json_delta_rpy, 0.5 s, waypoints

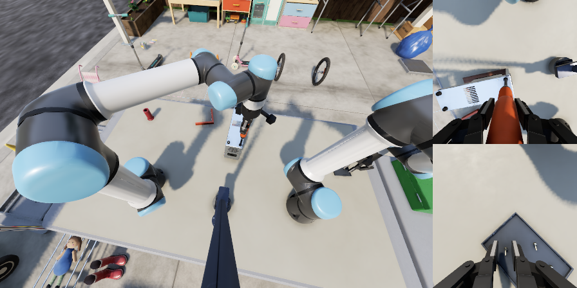R 330 -703 45, -36 26 -90, 58 81 0, 22. L 295 -50 327, 0 -1 -100, -97 26 -1, 42. Camera -95 12 846, 48 9 -87, 18 -98 0

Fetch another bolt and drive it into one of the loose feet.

{"left": {"position": {"x": 0.1, "y": 0.3, "z": 6.6}, "rotation": {"roll": -0.1, "pitch": 0.0, "yaw": 0.1}, "grip": 0.38}}
